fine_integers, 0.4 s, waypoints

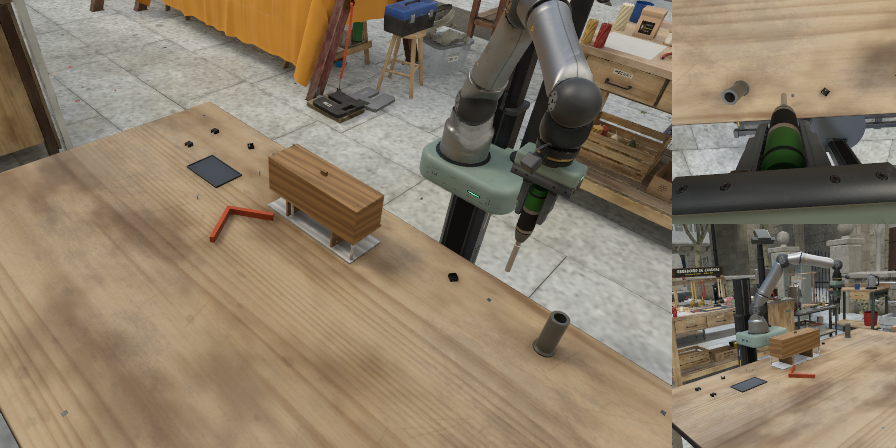R 458 373 1062, 0 0 -100, 3 -100 0, 33. Base. Camera 1250 598 1620, -57 -51 -65, -70 71 6
45820,37343,106242,31411,518,-21,3289,0,0,0

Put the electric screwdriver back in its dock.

44824,50349,104447,31409,220,5,0,0,-13,0
